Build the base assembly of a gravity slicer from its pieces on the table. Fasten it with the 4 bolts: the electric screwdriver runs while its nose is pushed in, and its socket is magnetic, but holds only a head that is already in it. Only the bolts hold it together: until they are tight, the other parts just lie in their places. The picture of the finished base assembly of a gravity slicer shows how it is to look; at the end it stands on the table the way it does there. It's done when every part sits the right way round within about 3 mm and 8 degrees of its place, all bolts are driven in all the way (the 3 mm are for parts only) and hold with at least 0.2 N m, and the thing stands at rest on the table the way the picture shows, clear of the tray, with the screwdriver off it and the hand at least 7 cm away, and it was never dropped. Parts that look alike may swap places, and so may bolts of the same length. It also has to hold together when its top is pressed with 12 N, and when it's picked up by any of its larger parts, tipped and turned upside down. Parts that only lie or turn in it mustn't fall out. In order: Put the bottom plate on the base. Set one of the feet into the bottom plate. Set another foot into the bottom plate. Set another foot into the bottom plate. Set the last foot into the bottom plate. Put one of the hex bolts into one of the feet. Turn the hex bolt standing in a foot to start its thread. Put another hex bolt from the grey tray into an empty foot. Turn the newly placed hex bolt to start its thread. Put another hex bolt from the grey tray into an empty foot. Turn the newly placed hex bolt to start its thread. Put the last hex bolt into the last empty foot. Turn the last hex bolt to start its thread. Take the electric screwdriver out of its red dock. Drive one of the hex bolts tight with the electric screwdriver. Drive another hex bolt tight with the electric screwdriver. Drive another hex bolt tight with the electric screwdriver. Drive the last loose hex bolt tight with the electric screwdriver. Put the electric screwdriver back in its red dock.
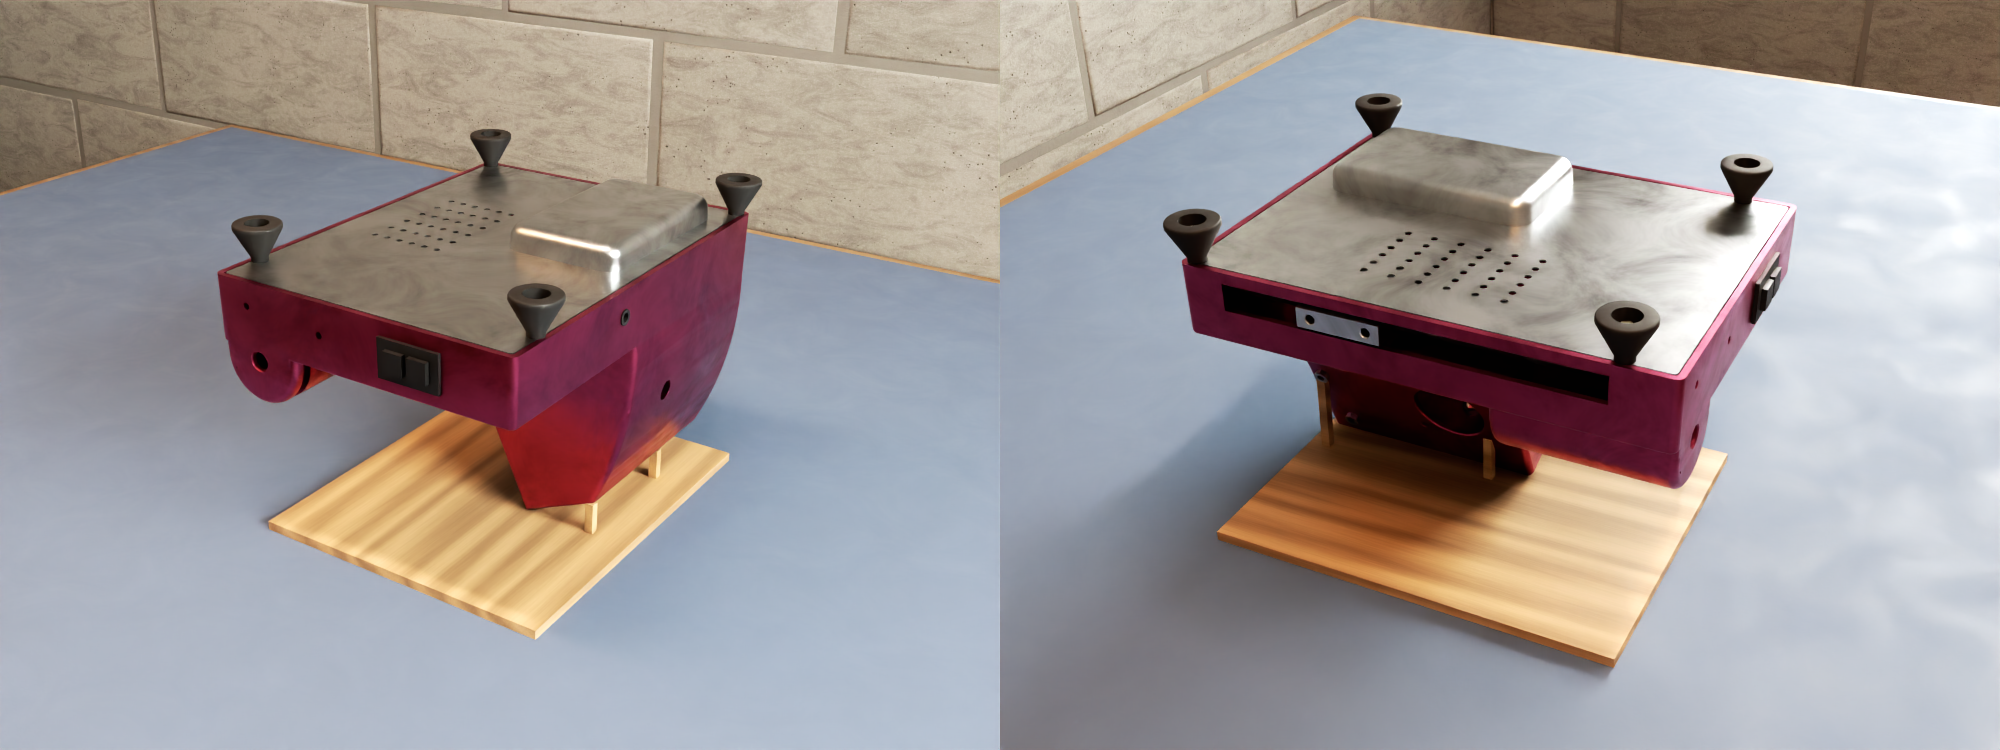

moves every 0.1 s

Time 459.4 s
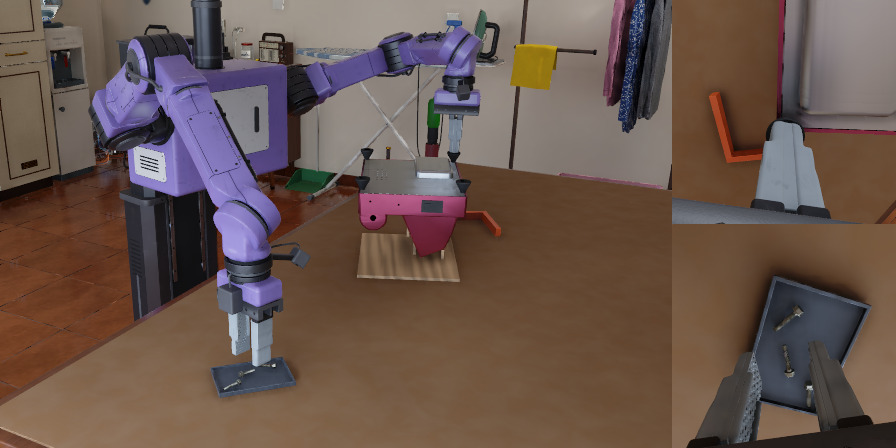C520 R472643499500600500572500431037e431541556 L568598649500600501404500527000e543554729

L501503500500518501500
hold
hold
hold
hold
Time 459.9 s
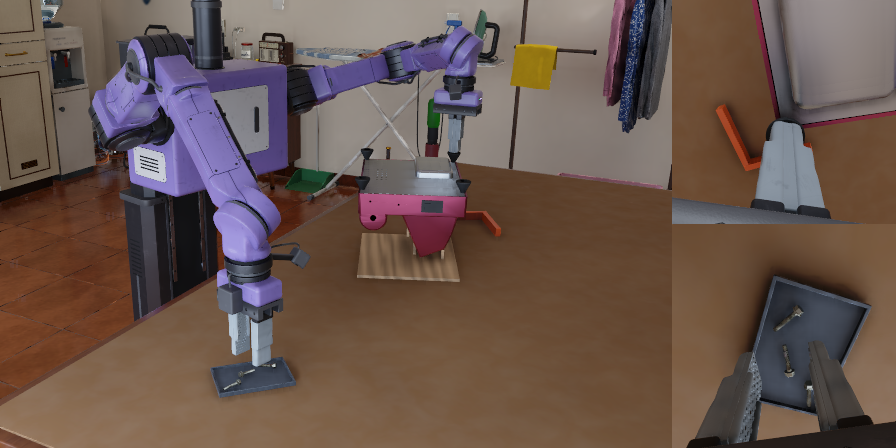C520 R472643499500600500572500431037e431541556 L568598649500600500409499542000e544559728

hold
hold
hold
hold
hold
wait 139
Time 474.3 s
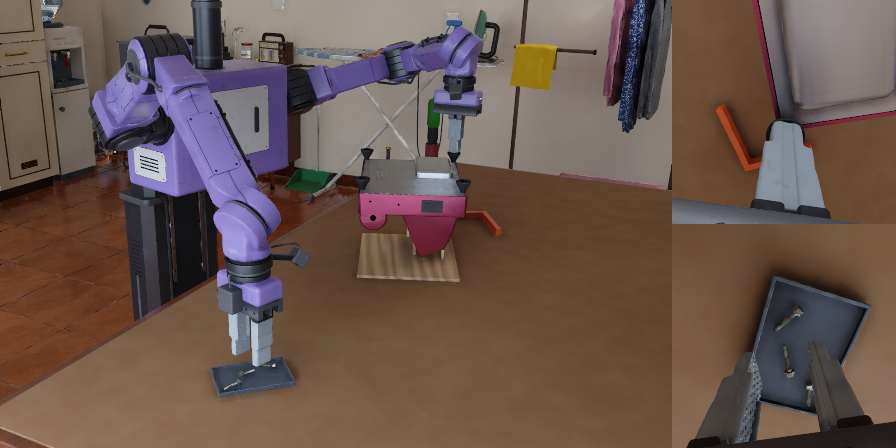C520 R472643499500600500572500431037e431541556 L568598649500600500409499542000e544559728

R500501500500500500473 L500501500
R501505500 L500497500501498500500
R501509500500499500500 L500493500501495500500
R500513499 L500490500500489500500
R500515499 L499489500500485500500
